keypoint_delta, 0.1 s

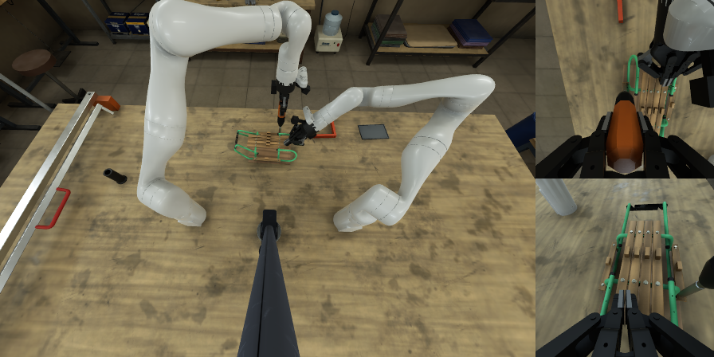R 99 701 503, -71 69 -15, -9 12 99, 2. L 64 586 598, -3 100 0, -4 0 -100, 33. Camera 803, 0 91 41, 100 0 0

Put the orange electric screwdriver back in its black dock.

R500505500502501494501502502 L500497501500500510500500490
